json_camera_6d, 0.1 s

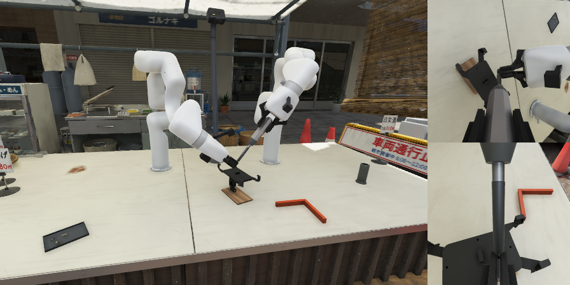R 70 78 848, 77 56 32, 18 29 -94, 2. L 203 -71 829, -58 80 13, -81 -57 -13, 30. Camera 491, 2 -96 -29
{"right": {"position": [0.070, 0.078, 0.848], "rotation": [0.615, -0.779, -0.119, 0.184, 0.289, -0.940], "gripper": 0.002}, "left": {"position": [0.203, -0.071, 0.829], "rotation": [0.029, 0.179, -0.983, -0.814, -0.566, -0.127], "gripper": 0.030}}

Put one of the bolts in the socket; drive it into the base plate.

{"right": {"position": [0.071, 0.077, 0.848], "rotation": [0.614, -0.780, -0.119, 0.184, 0.288, -0.940], "gripper": 0.000}, "left": {"position": [0.191, -0.078, 0.824], "rotation": [0.100, 0.233, -0.967, -0.847, -0.491, -0.205], "gripper": 0.000}}
